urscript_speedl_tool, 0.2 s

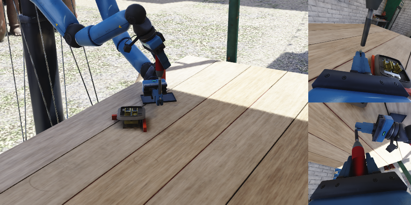R 25 503 1553, 43 88 21, -43 -1 90, 38. L 8 660 1557, 20 23 -95, -98 0 -20, 3. Base. Camera 740, -1 39 92, 100 2 0

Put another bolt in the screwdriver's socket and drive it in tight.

speedl(in_tool([-0.002, 0.001, -0.001, 0.00, 0.00, 0.00]), a=5) # right
rq_move(179) # right
speedl(in_tool([0.001, 0.001, 0.005, 0.00, 0.00, 0.00]), a=5) # left
rq_move(255) # left
set_base([0.000, 0.000, 0.00])
